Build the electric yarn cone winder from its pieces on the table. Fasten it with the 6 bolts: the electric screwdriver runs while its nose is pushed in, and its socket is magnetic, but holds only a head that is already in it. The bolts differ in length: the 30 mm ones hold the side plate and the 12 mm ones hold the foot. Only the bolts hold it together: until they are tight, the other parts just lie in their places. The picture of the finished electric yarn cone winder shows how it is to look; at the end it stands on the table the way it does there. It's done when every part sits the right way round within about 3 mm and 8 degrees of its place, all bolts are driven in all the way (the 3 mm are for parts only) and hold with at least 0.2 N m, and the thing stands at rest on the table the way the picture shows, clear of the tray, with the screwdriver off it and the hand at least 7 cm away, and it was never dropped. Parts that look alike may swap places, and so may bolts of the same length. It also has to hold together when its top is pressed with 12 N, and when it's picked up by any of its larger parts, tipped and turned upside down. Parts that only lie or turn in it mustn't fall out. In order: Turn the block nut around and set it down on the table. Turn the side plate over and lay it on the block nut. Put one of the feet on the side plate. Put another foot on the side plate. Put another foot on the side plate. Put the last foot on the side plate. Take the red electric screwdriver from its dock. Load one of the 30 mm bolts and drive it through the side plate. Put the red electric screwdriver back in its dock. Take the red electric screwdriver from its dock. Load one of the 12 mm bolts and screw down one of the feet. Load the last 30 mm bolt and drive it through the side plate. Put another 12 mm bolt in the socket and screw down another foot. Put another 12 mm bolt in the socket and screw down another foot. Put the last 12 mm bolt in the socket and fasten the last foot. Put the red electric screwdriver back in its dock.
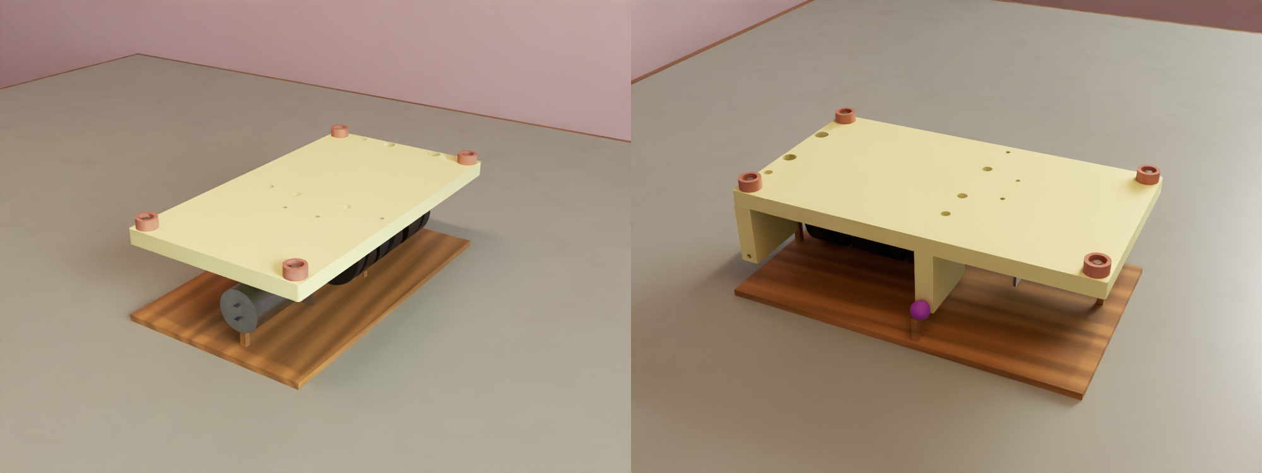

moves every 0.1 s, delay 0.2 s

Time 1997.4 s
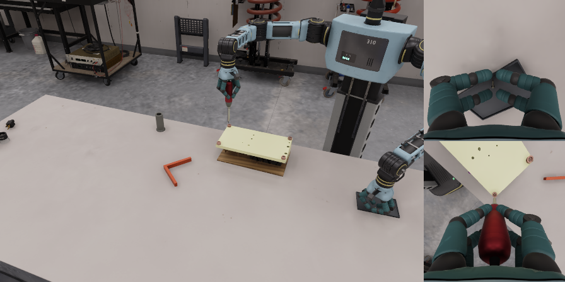C536 R518668569505600494409502458005t520489630i519510629m481506628r481492628e556617638 L651730453496600498438499579004t519510609i519489609m481489609r481510609e713646494

hold
hold
hold
hold
hold
hold
Ri500484492
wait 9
R502499498
R503501495
R504502494
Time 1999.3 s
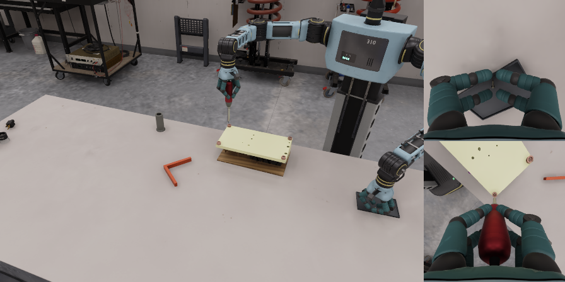C536 R518668569505600494409502458005t520489630i519510629m481506628r481492628e556617638 L651730453496600498438499579004t519510609i519489609m481489609r481510609e713646494

R504503495e499498494
R503502497
hold
hold
hold
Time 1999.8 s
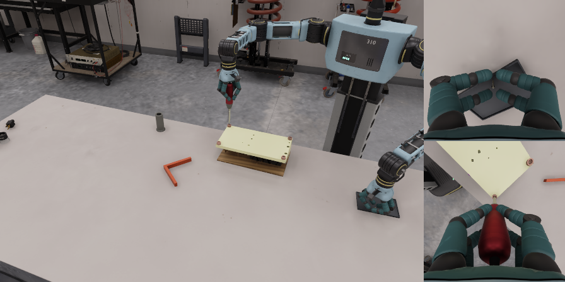C536 R519669567505600494409502458005t520489630i519510629m481506628r481492628e556617637 L651730453496600498438499579004t519510609i519489609m481489609r481510609e713646494

hold
hold
hold
hold
hold
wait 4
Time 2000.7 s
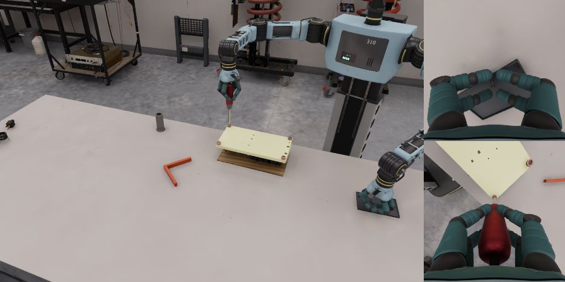C536 R519670567505600494409502458005t520489630i519510629m481506628r481492628e556617637 L651730453496600498438499579004t519510609i519489609m481489609r481510609e713646494

hold
hold
hold
hold
hold
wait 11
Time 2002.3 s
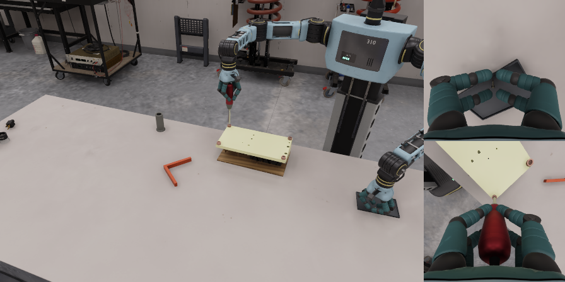C536 R519670567505600494409502458005t520489630i519510629m481506628r481492628e556617637 L651730453496600498438499579004t519510609i519489609m481489609r481510609e713646494

hold
hold
hold
hold
hold
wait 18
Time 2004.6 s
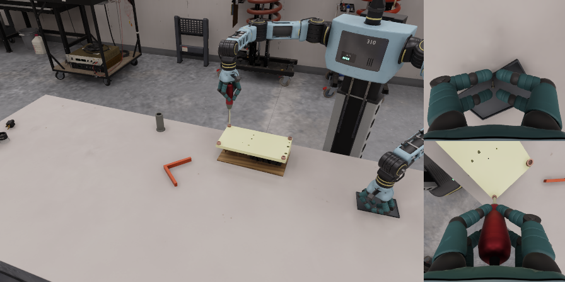C536 R519670567505600494409502458005t520489630i519510629m481506628r481492628e556617637 L651730453496600498438499579004t519510609i519489609m481489609r481510609e713646494

hold
hold
hold
hold
hold
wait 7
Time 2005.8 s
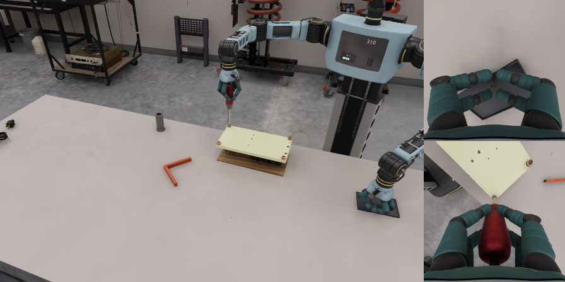C536 R519670567505600494409502458005t520489630i519510629m481506628r481492628e556617637 L651730453496600498438499579004t519510609i519489609m481489609r481510609e713646494

hold
hold
hold
hold
hold
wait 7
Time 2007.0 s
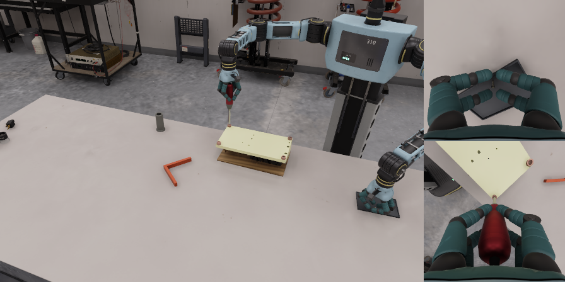C536 R519670567505600494409502458005t520489630i519510629m481506628r481492628e556617637 L651730453496600498438499579004t519510609i519489609m481489609r481510609e713646494

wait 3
R502499500
hold
R502500500
R502501501
R502501501
R502501501
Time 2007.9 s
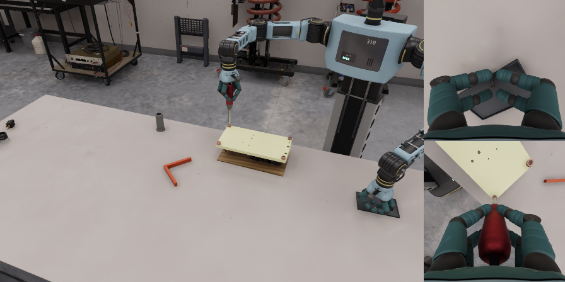C536 R519670567505600494409502458005t520489630i519510629m481506628r481492628e556617637 L651730453496600498438499579004t519510609i519489609m481489609r481510609e713646494

R502500500
hold
R502499499
hold
hold
hold
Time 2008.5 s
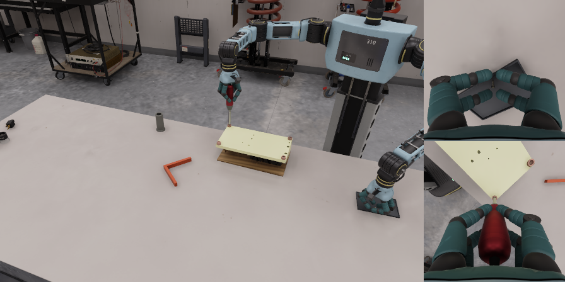C536 R520671567505600494409502458005t520489630i519510629m481506628r481492628e556617637 L651730453496600498438499579004t519510609i519489609m481489609r481510609e713646494

hold
hold
hold
hold
hold
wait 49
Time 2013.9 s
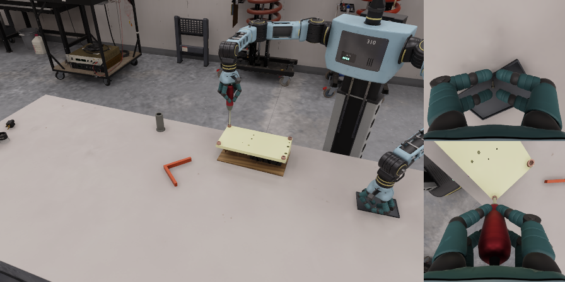C536 R520671566505600494409502458005t520489630i519510629m481506628r481492628e556617636 L651730453496600498438499579004t519510609i519489609m481489609r481510609e713646494

hold
hold
Rr500511495
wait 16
R501498501
hold
hold
R502499501
R502500501
hold
R502500501r500512494
R502500501
R501500501
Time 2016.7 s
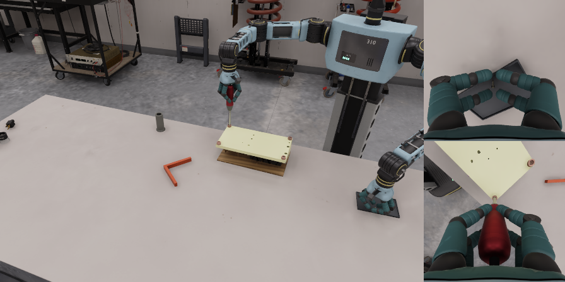C536 R520672567505600494409502458005t520489630i519510629m481506628r481492628e556617637 L651730453496600498438499579004t519510609i519489609m481489609r481510609e713646494

R501500501
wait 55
R501498500
R502497500
R502496500
R502496500
hold
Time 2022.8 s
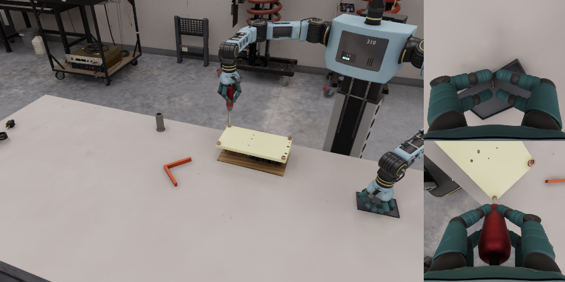C536 R520672567505600494409502458005t520489630i519510629m481506628r481492628e556617637 L651730453496600498438499579004t519510609i519489609m481489609r481510609e713646494

R502498500
R501499500
R501500500
Rm500491495
R501501501
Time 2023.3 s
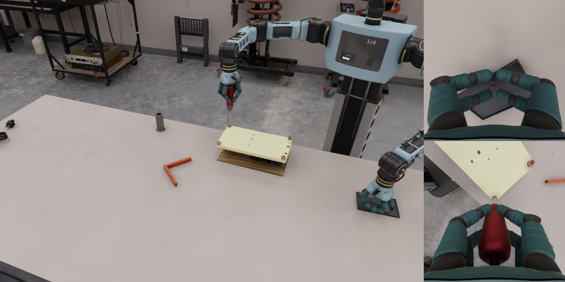C536 R520672566505600494409502458005t520489630i519510629m481506628r481492628e556617636 L651730453496600498438499579004t519510609i519489609m481489609r481510609e713646494

hold
Ri500485493m500490495
hold
hold
hold
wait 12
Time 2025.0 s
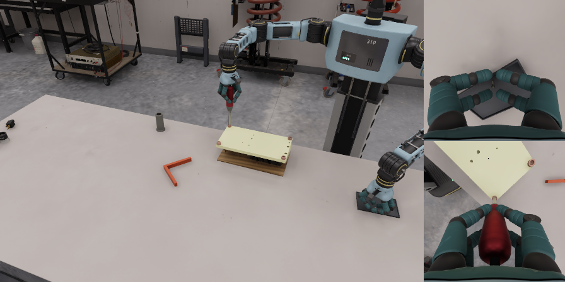C536 R520672566505600494409502458005t520489629i519510629m481506628r481492628e556618636 L651730453496600498438499579004t519510609i519489609m481489609r481510609e713646494

hold
hold
hold
hold
hold
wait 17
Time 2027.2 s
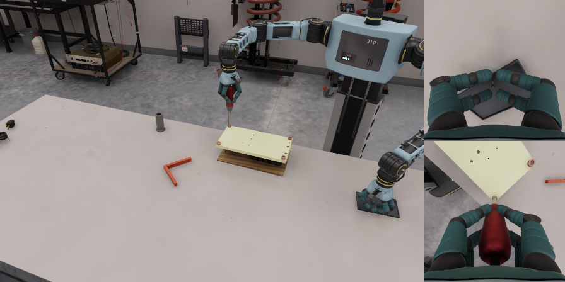C536 R520672566505600494409502458005t520489629i519510629m481506628r481492628e556618636 L651730453496600498438499579004t519510609i519489609m481489609r481510609e713646494

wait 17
R501501501
R501502501
R501504501
hold
R501504500
hold
R501504501
R501505501
hold
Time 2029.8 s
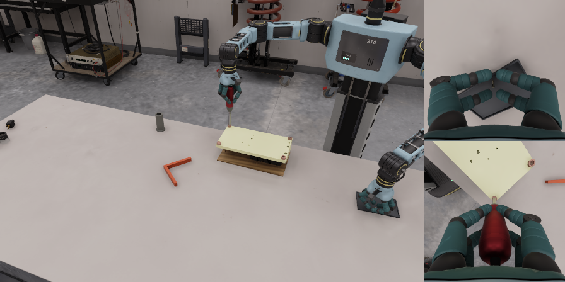C536 R520673566504600494409501458005t520489629i519510629m481506627r481493628e556618636 L651730453496600498438499579004t519510609i519489609m481489609r481510609e713646494

hold
R501504501
R501505501
hold
hold
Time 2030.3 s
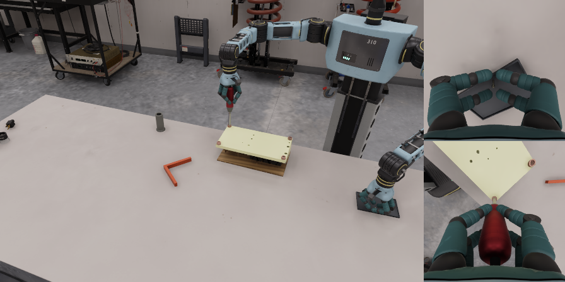C536 R520673566504600494409501458005t520489629i519510629m481506627r481493628e556618636 L651730453496600498438499579004t519510609i519489609m481489609r481510609e713646494

R501505502
hold
R500505502
R500505501
hold
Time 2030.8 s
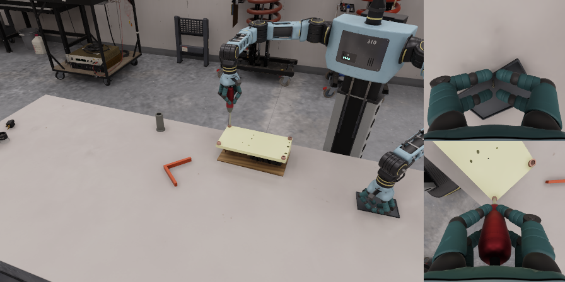C536 R520674566504600494409501458005t520489629i519510629m481506627r481493628e556618636 L652730453496600498438499579004t519510609i519489609m481489609r481510609e713646494

hold
hold
R501505502
hold
hold
